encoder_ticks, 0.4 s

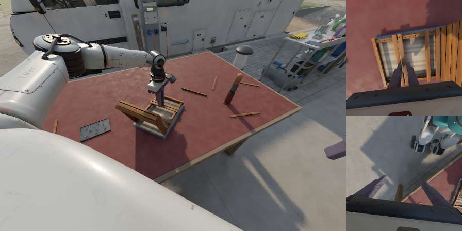R joints -16 132 28 114 -51 80 -143, 372 -302 302, -1 0 -100, 0 100 0, 128. L joints 93 40 -112 70 -81 72 -63, 560 309 53, 0 0 -100, -100 1 0, 17. Torso joints 335. Base. Head 25 50. Camera 140 33 540, 58 27 -77, 42 -91 0
1869,3544,2365,3344,1472,2962,416,128,3101,2504,775,2846,1128,2864,1336,17,335,0,0,2048,2333,2618

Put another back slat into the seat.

1869,3544,2365,3344,1472,2962,415,128,3120,2521,781,2845,1134,2887,1317,32,335,0,0,2048,2332,2618
